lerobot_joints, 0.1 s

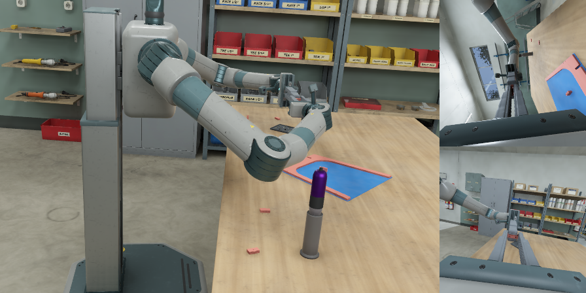R joints 54 44 -61 106 -36 37 -75, 571 -7 240, 0 100 -1, 100 0 0, 28. L joints 57 45 -65 106 -30 36 9, 570 9 240, -1 -100 0, 0 0 -100, 7. Torso joints 631. Base. Camera 55 -1655 632, 14 93 -33, 99 -13 6
{"right_j1.pos": 54.2, "right_j2.pos": 44.2, "right_j3.pos": -61.2, "right_j4.pos": 106.1, "right_j5.pos": -35.7, "right_j6.pos": 36.9, "right_j7.pos": -75.3, "right_grip.pos": 22, "left_j1.pos": 56.6, "left_j2.pos": 45.4, "left_j3.pos": -65.4, "left_j4.pos": 106.0, "left_j5.pos": -29.6, "left_j6.pos": 36.1, "left_j7.pos": 9.1, "left_grip.pos": 6, "t1.pos": 631.0, "forward.pos": 0.0, "left.pos": 0.0, "turn_left.pos": 0.0}

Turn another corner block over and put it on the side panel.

{"right_j1.pos": 54.2, "right_j2.pos": 44.2, "right_j3.pos": -61.2, "right_j4.pos": 106.1, "right_j5.pos": -35.7, "right_j6.pos": 37.0, "right_j7.pos": -75.3, "right_grip.pos": 0, "left_j1.pos": 56.7, "left_j2.pos": 45.4, "left_j3.pos": -65.4, "left_j4.pos": 106.0, "left_j5.pos": -29.6, "left_j6.pos": 36.1, "left_j7.pos": 9.2, "left_grip.pos": 18, "t1.pos": 631.0, "forward.pos": 0.0, "left.pos": -0.1, "turn_left.pos": 0.0}
